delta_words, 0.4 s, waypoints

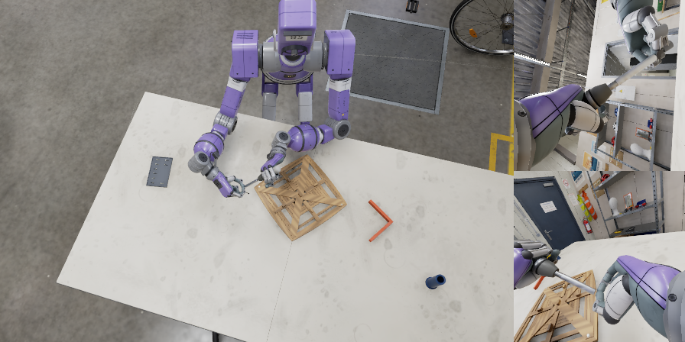R -103 1568 609, 81 57 14, 16 1 -99, 0, tips 18 40 106, 19 52 106, 7 45 64, -10 43 57. L 18 1475 571, 25 18 -95, 67 68 31, 0, tips 35 -63 103, 20 -37 69, 5 -36 68, -9 -33 63. Base. Camera 1689, -3 92 40, 100 3 0

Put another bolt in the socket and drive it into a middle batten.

R right 0t500503498i500499500m500500501r500500500 L right 0 tipaway 0t499499500i502490488m500491492r500491492 B500500500
